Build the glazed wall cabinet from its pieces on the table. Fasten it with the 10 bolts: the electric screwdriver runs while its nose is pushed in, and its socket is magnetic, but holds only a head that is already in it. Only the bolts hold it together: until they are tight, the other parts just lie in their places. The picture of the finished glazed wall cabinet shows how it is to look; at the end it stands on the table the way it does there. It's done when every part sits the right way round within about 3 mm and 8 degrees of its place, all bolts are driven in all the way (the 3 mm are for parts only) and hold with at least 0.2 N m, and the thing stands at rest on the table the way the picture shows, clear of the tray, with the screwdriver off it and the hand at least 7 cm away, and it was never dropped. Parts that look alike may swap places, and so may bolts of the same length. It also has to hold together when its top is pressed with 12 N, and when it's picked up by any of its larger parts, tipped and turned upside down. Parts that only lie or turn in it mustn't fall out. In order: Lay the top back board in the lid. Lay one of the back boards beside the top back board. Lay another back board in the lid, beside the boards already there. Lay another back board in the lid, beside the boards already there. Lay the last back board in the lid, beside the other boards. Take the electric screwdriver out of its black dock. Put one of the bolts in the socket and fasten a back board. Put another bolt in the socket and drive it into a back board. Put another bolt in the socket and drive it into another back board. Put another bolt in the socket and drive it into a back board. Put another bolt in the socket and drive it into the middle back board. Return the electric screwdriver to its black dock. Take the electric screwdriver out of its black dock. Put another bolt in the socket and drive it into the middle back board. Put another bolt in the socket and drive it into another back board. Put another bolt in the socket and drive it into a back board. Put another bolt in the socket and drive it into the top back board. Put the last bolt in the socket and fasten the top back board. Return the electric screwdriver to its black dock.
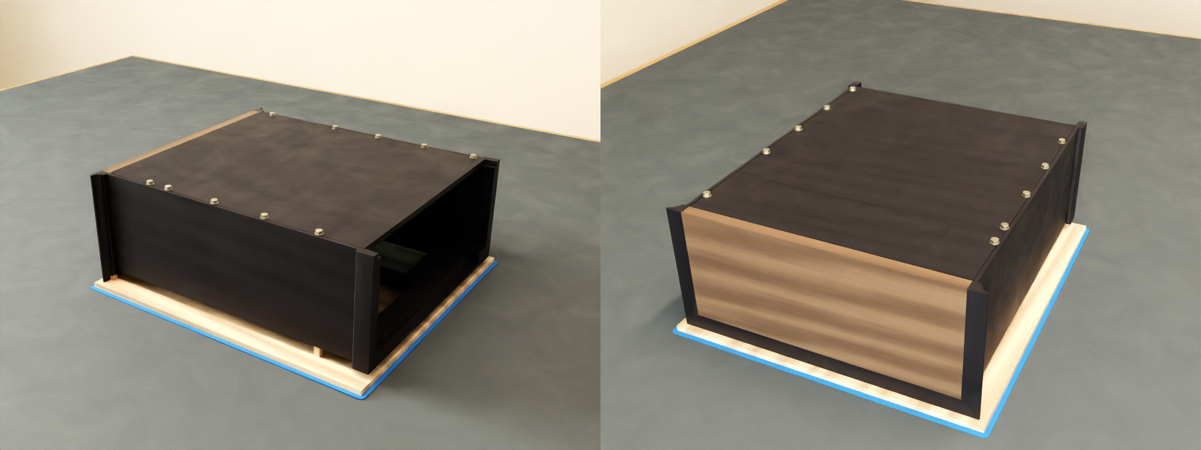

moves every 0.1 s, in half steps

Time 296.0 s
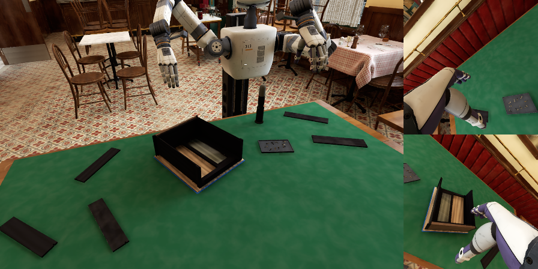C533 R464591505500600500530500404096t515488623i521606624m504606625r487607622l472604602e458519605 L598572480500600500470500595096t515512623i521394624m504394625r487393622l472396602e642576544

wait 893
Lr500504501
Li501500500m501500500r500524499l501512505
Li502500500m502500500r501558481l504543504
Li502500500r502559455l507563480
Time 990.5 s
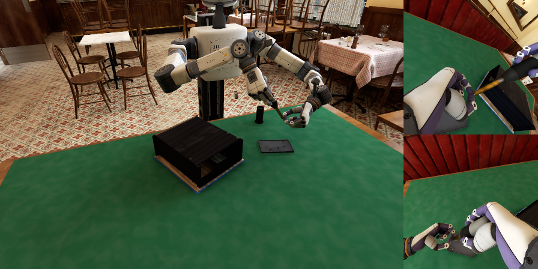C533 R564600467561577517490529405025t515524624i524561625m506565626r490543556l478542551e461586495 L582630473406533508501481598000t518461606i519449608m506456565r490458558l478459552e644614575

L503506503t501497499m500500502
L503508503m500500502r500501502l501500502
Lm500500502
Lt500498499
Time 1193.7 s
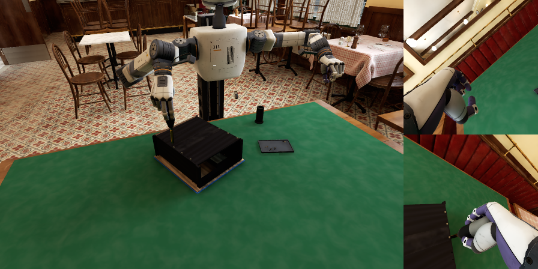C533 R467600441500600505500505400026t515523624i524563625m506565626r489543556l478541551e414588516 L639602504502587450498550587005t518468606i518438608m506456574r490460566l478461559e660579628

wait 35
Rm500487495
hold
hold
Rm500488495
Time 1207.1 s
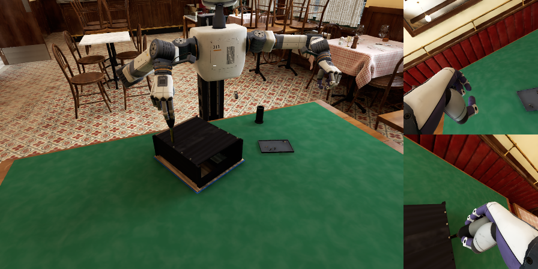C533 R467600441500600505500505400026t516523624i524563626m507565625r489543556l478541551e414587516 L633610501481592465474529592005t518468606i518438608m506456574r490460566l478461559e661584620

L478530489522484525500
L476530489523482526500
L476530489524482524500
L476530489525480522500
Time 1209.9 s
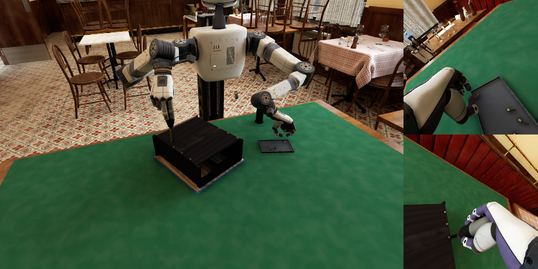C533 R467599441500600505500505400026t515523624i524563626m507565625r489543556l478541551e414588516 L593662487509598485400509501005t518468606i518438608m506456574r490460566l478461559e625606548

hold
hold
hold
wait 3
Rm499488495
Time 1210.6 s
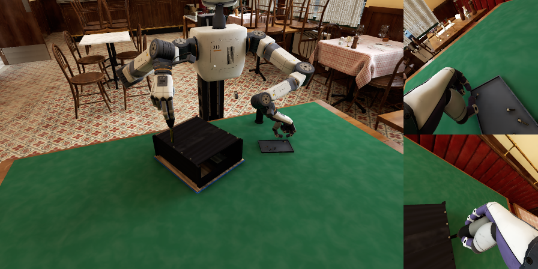C533 R467599441500600505500505400026t515523624i524563626m507565625r489543556l478541551e414588516 L593662487508598484400509500005t518468606i518438608m506456574r490460566l478461559e625606548

hold
hold
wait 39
L500504500500502500500
L501508498500506500500
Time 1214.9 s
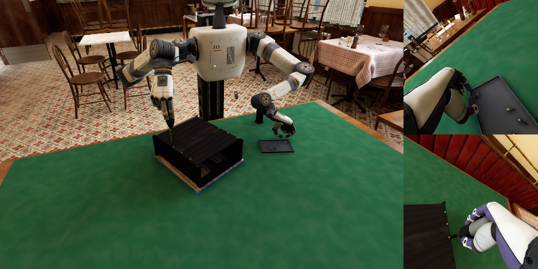C533 R467599441500600505500505400026t515523624i524563626m506565625r489543556l478541551e414588516 L593663487508598484400509501005t518468606i518438608m506456574r490460566l478461559e625606548

Ri498487495 L503512497500510500500
Rt501524493 L503512497500510500500
Rm500488495 L503512497500508500500
L502512499500508500500
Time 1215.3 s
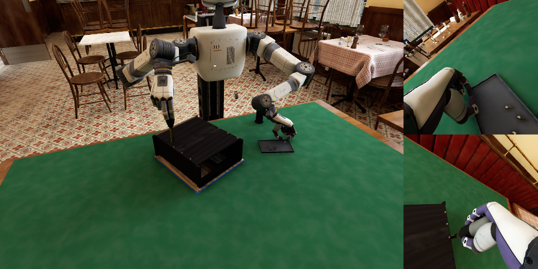C533 R467599441500600505500505400026t515523624i524562625m506565625r489543556l478541551e414588516 L593665486507598484401509508005t518468606i518438608m506456574r490460566l478461559e626606549

L502512499
L500512500
L500510500
L500510500
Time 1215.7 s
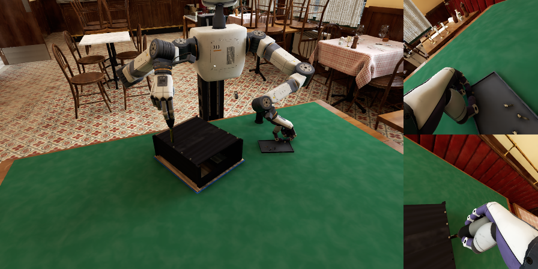C533 R467599441500600505500505400026t515523624i524562625m506565625r489543556l478541551e414588516 L593667486507598484401509509005t518468606i518438608m506456574r490460566l478461559e626607549

L500508500
L500508500
L500500500
hold
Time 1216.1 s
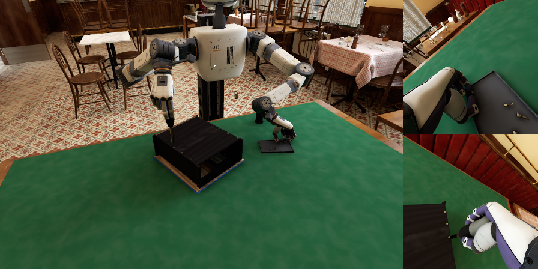C533 R467599441500600505500505400026t515523624i524562625m506565625r489543556l478541551e414588516 L593668486507598484401509509005t518467606i518439608m506456574r490460566l478461559e625608550

Lt500501501
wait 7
L501502502
L501504502t500498501i500502500
Lt499495500i500505500
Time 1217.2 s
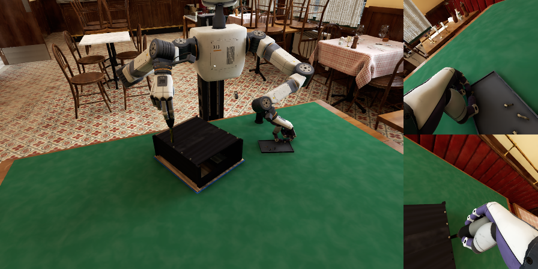C533 R467599441500600505500505400026t515523624i524562625m506565625r489543556l478541551e414588516 L593668486507598484401509509004t518467606i518439608m506456574r490460566l478461559e626608550

Lt499496500
Rt502524494 Li500505500
Rt502524493 Lt500498500i501505500
Li501505500
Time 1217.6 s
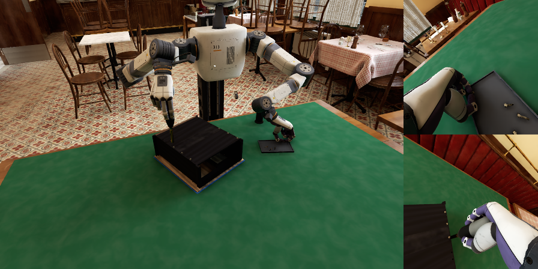C533 R467599441500600505500505400026t515523624i524562625m506565625r489543556l478541551e414588516 L593668486507598484401508509000t518463606i519445608m506456574r490460566l478461559e626608550

Lt500503501i501503500
Lt500500499i500502498m500500499r500500499
Lt500497499i500504498m500500497r500500497l501500497
hold
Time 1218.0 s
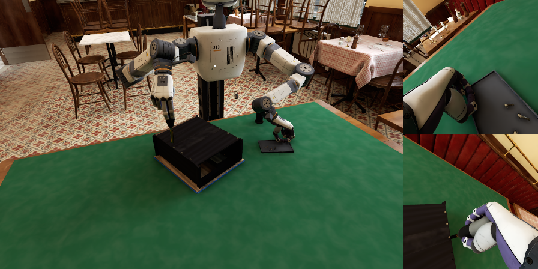C533 R467599441500600505500505400026t515523624i524562625m506565625r489543556l478541551e414588516 L594669486507598484401509509000t518462605i519448607m506456572r490460564l479461558e626608550

Lm500500497r500500497
Lt500497499m500500497r500500497l500500498
Li501503499m500500497l500500498
Rt503524493 Li501503498m500500497r500500497l500500498
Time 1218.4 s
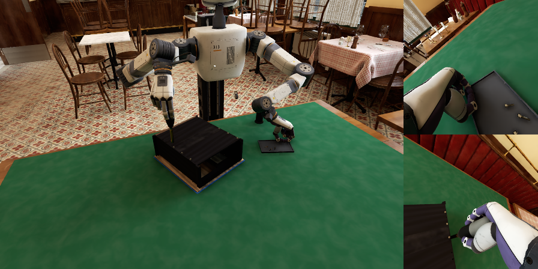C533 R467599441500600505500505400026t515523624i524562625m506565625r489543556l478541551e414588516 L594668486507598484401509509000t518462606i519448607m506456569r490460561l479461555e626608550

Lm500500497l500499498
Lm500500497r500499498
Rt502524493 Ll500499499
Lm500499498r500499499l500499499
Lr500499499
hold
Lr500499499
hold
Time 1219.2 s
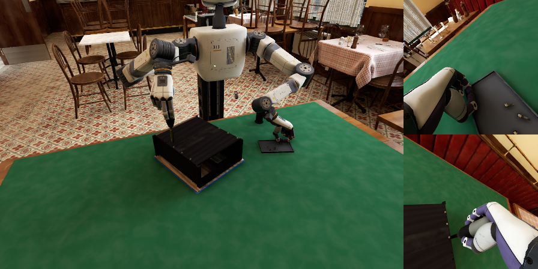C533 R467599441500600505500505400026t516523624i524562625m506565625r489543556l478541551e414588516 L594668486507598484401509509000t518462606i520448607m506455564r490458558l478459552e626608550

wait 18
R504496501
R519492506501500496500 L500496500
R538488512502500492500 L499490502
R564484517504500489500 L500482500i500504498
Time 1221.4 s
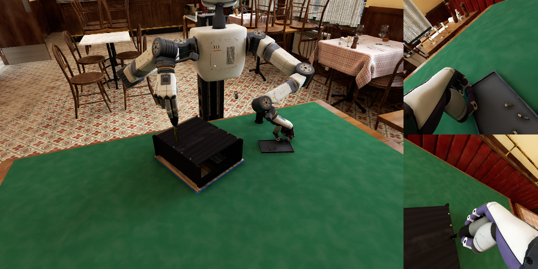C533 R472598443503600506500506400026t515523624i524562625m506565625r489543556l478541551e415588515 L593667486507598484401509509000t518462606i520448607m506455564r490458558l478459552e626608550

R582484521505502485500 L500480500500502500500
R595486525505502483500 L500480500500508500500
R601490527505502483500 L500484500498512499500
R603492527505502483500 L498486499498516499500
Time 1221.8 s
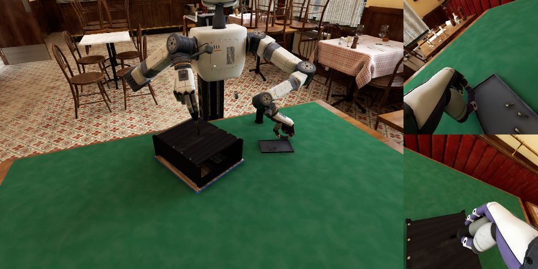C533 R491596448515599509500509400026t515523624i524562625m506565625r489543556l478541551e423589509 L593664486506598483402509515000t518462606i519449607m506455564r490458558l478459552e627606550

R603494527506502481500 L498490499500516500500
R601496527506500481500e549506475 L499492498499518502500
R599498526506500481500 L499494498498518501500
R598500528506502481500 L499494498498518501500
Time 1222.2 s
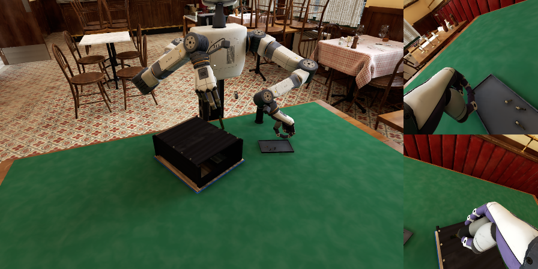C533 R512596453527595513500513401026t515523624i524562625m506565625r489543556l478541551e434591504 L593662486504598481404509527000t518462606i519449607m506455564r490458558l478459552e630603552

R600502528506502481500 L501494498498518501500
R601504525506502481500 L499492498498518501500
R602504523506500481500 L498492499498518501500
R604504523506500481500e562512483 L498492499498516501500
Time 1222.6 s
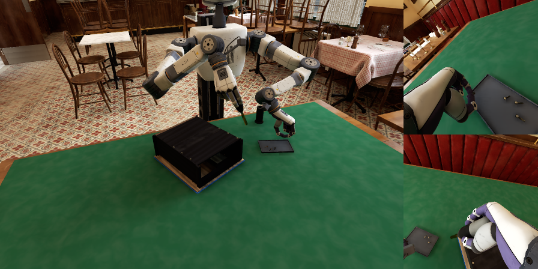C533 R533597458540590516502517402026t515523624i524562625m506565625r489543556l478541551e446595500 L592661485500598480408508539000t518462606i519449607m506455564r490458558l478459552e633602554

R603502525506502481500 L499492498497516503500e518488510
R601502527505502483500 L499492498497518503500
R597502525505502483500 L499490498497518503500
R589504523503502482500 L498492499497518503500
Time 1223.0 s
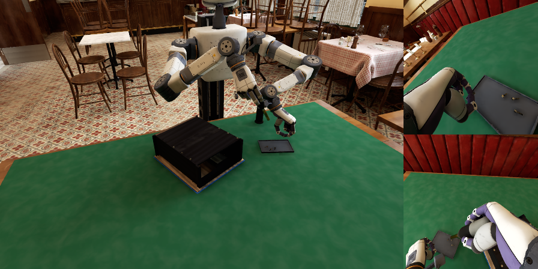C533 R553597464550584519503521402026t515523624i524562625m506565625r489543556l478541551e459597497 L592659484496597478413508549000t518462606i519449607m506455564r490458558l478459552e637600556

R578504520503502484500 L499492498496516505500
R556510515503500490500 L499492498496516505500
R538516512502500494500 L499490498496516505500
R517512505 L499490498496518505500
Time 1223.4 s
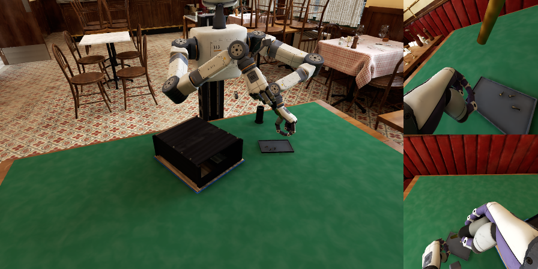C533 R564600466556580520503522403026t515523624i524562625m506565625r489543556l478541551e467600498 L591658484490597477419506559000t518462606i519449607m506455564r490458558l478459552e640599560

L501492498496516505500
L499492498496516507500
L499492498496516507500
L501492498496516507500
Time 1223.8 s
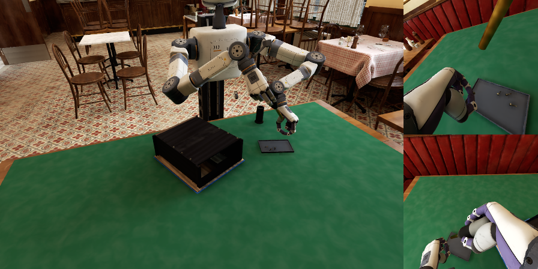C533 R564600466556580520503522403026t515523624i524562625m506565625r489543556l478541551e467601498 L591656483484596476425505566000t518462606i519449607m506455564r490458558l478459552e644598564

Rt503524493 L501494498495516509500
L499494498495516509500
L499492498495514509500e515488519
L499490498497514510500
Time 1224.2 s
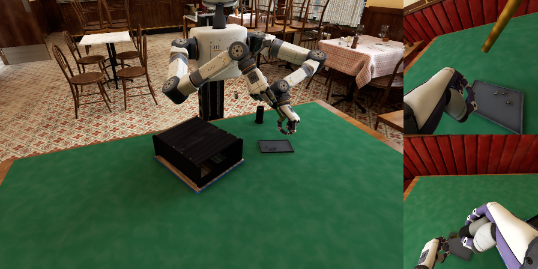C533 R564600466556580520503522403026t515523624i524562625m506565625r489543556l478541551e467601498 L591654482475594475433502575000t518462606i519449607m506455564r490458558l478459552e647596568

L499490498497514510500
L501492498496514511500
L501492496495514511500
L501494498496514511500
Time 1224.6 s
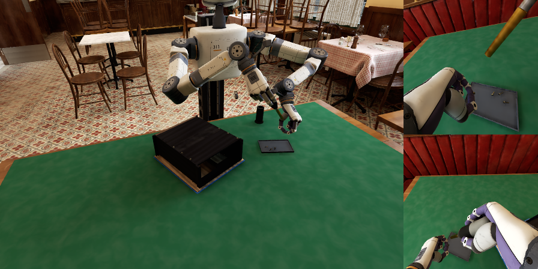C533 R564600466556580520503522403026t515523624i524562625m506565625r489543556l478541551e467601498 L590653482466591475441500581000t518462606i519449607m506455564r490458558l478459552e649595572

L501492498496514511500
L501490498496512511500
L501490498496512511500
L499492498496512513500
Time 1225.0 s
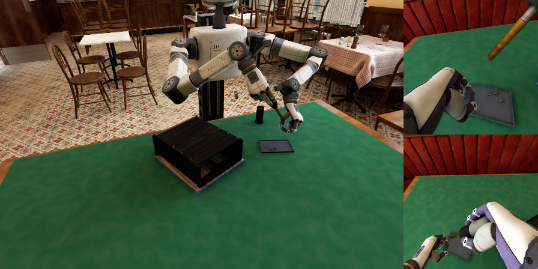C533 R564600466556580520503522403026t515523624i524562625m506565625r489543556l478541551e467601498 L590651481457587477449497586000t518462606i519449607m506455564r490458558l478459552e652594576

L499492498496512513500
L501494498498510514500
L501492498498510514500
hold
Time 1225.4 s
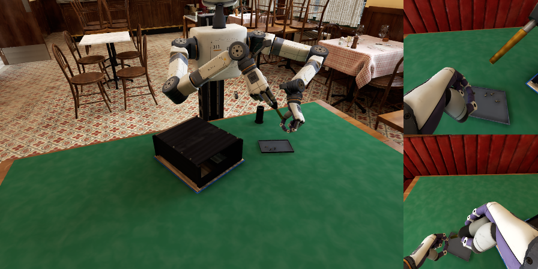C533 R564600466556580520503522403026t515523624i524562625m506565625r489543556l478541551e467601498 L589649481447582479455494589000t518462606i519449607m506455564r490458558l478459552e653594578

Rt504524493 L501498498
hold
hold
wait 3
L499500502
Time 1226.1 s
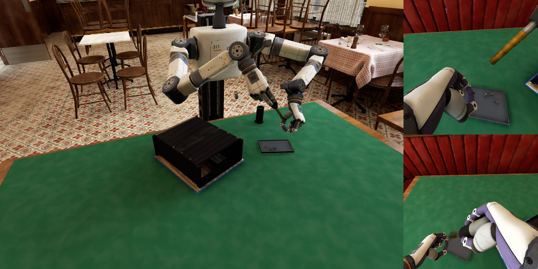C533 R564600466556580520503522403026t516523624i524562625m506565625r489543556l478541551e467601498 L589649480447582479456494589000t518462606i519449607m506455564r490458558l478459552e653593579

L499500502499502502500
L500496500498506508500
Rt503524493 L501494498498508512500
L501494496498510514500
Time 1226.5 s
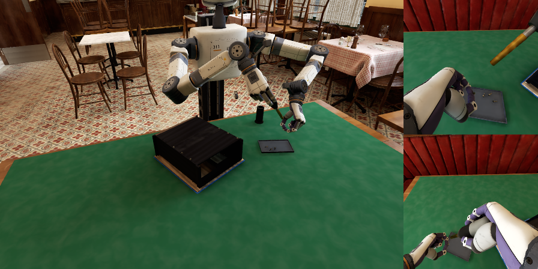C533 R564600466556580520503522403026t516523624i524562625m506565625r489543556l478541551e467601498 L589649480442579481460493591000t518462606i519449607m506455564r490458558l478459552e654593580

L501494496497510516500
L501494498499510516500
Ri497488496 L501492498499508516500
L499492498500508515500e502484499
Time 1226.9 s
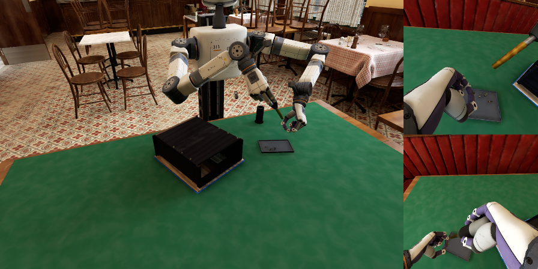C533 R564600466556580520503522403026t516523624i523562625m506565625r489543556l478541551e467601498 L589647480432572484467489594000t518462606i519449607m506455564r490458558l478459552e654592580

L499494496497508516500
Rt502524493 L499494496499508516500
L499494496499506516500
L499492496499506516500
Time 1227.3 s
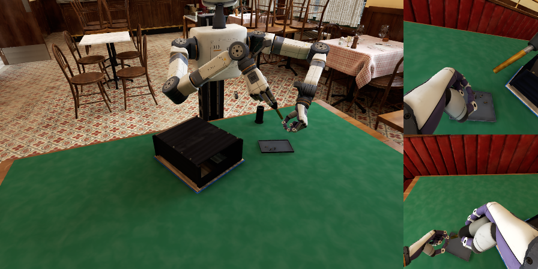C533 R564600466556580520503522403026t515523624i523563625m506565625r489543556l478541551e467601498 L588646479424564487473487595000t518462606i519449607m506455564r490458558l478459552e654590580

L501494496499506516500e499514502
L501494496499506516500
L501494496499506516500
L499494498499506516500
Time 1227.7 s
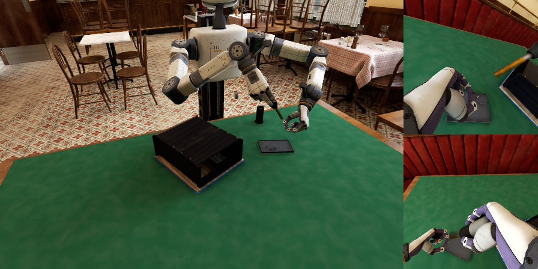C533 R564600466556580520503522403026t515523624i523563625m506565625r489543556l478541551e467601498 L588644478417554490478484596000t518462606i519449607m506455564r490458558l478459552e654594581

Ri499488496 L498494499501506517500
L498496499501506517500
L499496498500506519500
L499496498499504518500
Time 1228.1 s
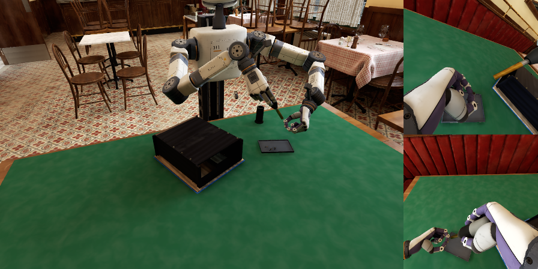C533 R564600466556580520503522403026t515523624i524562625m506565625r489543556l478541551e467601498 L588643478410544494485482597000t518462606i519449607m506455564r490458558l478459552e653602582

L499496498499504516500
L499496498501504517500
L499496498501504517500
L497496497500504519500
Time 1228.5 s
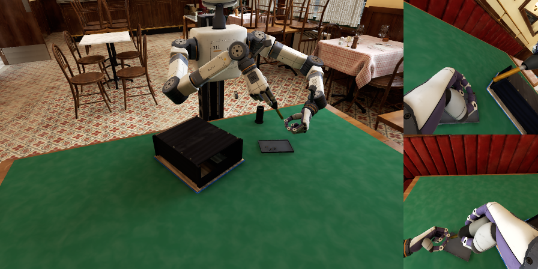C533 R564600466556580520503522403026t515523624i524562625m506565625r489543556l478541551e467601498 L587642477406533496489480597000t518462606i519449607m506455564r490458558l478459552e650608582

L499496498501504517500e489518496
L499496498501504517500
L499496498501502517500
L499498498500502519500
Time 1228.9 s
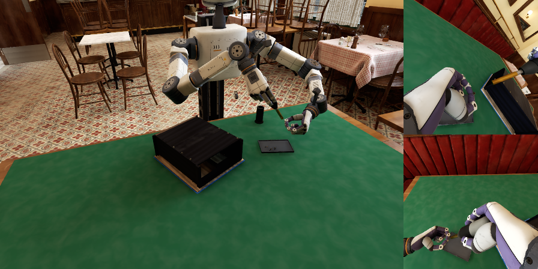C533 R564600466556580520503522403026t515523624i524562625m506565625r489543556l478541551e467601498 L587641477403523499494479597000t518462606i519449607m506455564r490458558l478459552e648612581

L499496498500502519500
L499496498501502517500e482532499
L501498498501502517500
L499498498501502517500
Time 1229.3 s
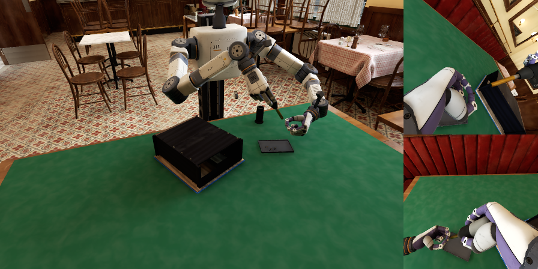C533 R564600466556580520503522403026t515523624i524562625m506565625r489543556l478541551e467601498 L587640476400509500498477597000t518462606i519449607m506455564r490458558l478459552e645618581

L499498498500502519500e482530497
L499496498500502519500
L498498499501502517500e478530497
L498494499501502517500
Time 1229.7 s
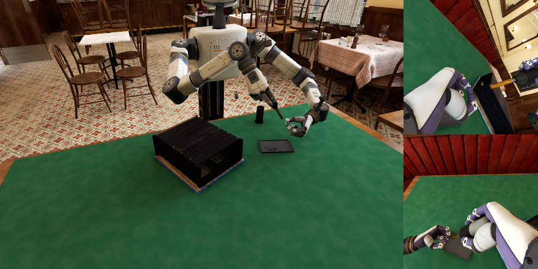C533 R564600466556580520503522403026t515523624i524562625m506565625r489543556l478541551e467601498 L586638476400497502502477597000t518462606i519449607m506455564r490458558l478459552e641623580

L496496499501502517500e478526497
L492490498502502515500
R500498500 L489486496500502513500e484518497
L489480496500500506500
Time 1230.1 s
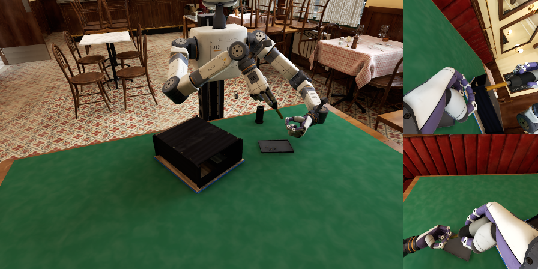C533 R564600466556580520503522403026t515523624i524562625m506565625r489543556l478541551e467601498 L585636475401487503506477597000t518462606i519449607m506455564r490458558l478459552e638627580

L488482498e492510500
L490482497
L492490498
hold
